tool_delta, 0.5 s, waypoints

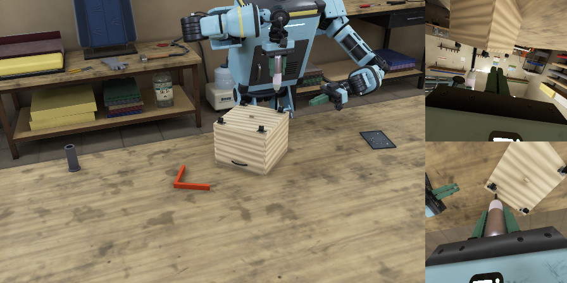R 220 534 1530, -1 100 -1, -95 -1 -31, 32. L 359 655 1509, -90 17 -40, 41 0 -91, 2. Base. Camera 1622, -2 47 88, 100 5 0

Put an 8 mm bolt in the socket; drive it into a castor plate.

R500500503501500500468 L500500501500499500498 B500500500
